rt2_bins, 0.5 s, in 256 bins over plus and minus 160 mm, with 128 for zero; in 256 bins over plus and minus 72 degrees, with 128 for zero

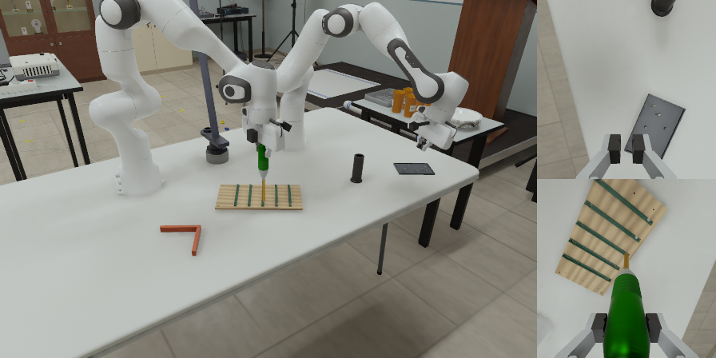R 438 -41 227, 1 -1 -100, 100 0 1, 36. L 604 581 150, -12 -33 -94, -98 20 5, 11. Camera 1429 -676 786, -73 48 -49, 55 83 0

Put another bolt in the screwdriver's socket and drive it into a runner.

0 128 128 128 128 128 128 254 106 179 62 157 117 130 221
